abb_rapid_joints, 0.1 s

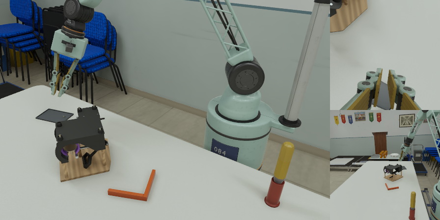R joints 61 26 114 32 23 52, 467 -641 951, 34 -18 -92, 57 -74 36, 15. Torso joints 6. Base. Camera 1098 312 1461, -73 -47 -49, -55 83 2
MoveAbsJ [61.0,26.2,114.3,32.0,23.0,51.9], vmax, fine, tool0;
g_MoveTo 14.5;
Set_torso [6.2];
Set_base [0.0,0.0,0.0];

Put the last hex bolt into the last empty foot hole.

MoveAbsJ [61.6,29.9,109.7,21.8,28.3,47.8], vmax, fine, tool0;
Set_base [0.0,0.1,0.0];
